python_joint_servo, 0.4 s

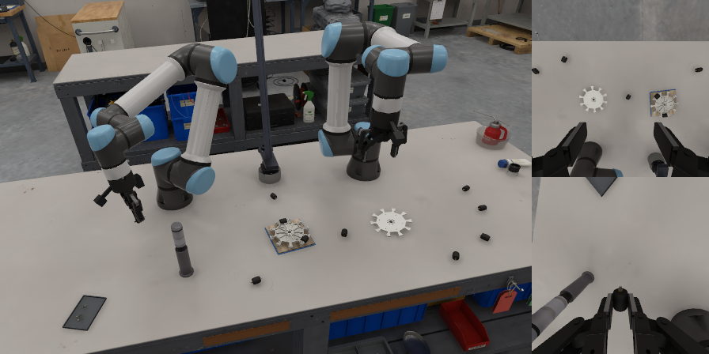R joints -47 -26 132 103 81 14, 376 -508 197, 8 15 -99, -87 -47 -14, 20. L joints 7 -3 88 85 90 7, 511 231 378, 0 0 -100, 0 -100 0, 85. Camera 1388 -263 958, -82 14 -56, 20 98 -4
right.servo_j([-0.827, -0.451, 2.299, 1.793, 1.409, 0.243])
right.gripper.move(0.020)
left.servo_j([0.119, -0.047, 1.539, 1.491, 1.572, 0.120])
left.gripper.move(0.085)

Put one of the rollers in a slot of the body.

right.servo_j([-0.567, -0.465, 2.325, 1.846, 1.335, 0.455])
right.gripper.move(0.000)
left.servo_j([0.119, -0.048, 1.540, 1.492, 1.570, 0.119])
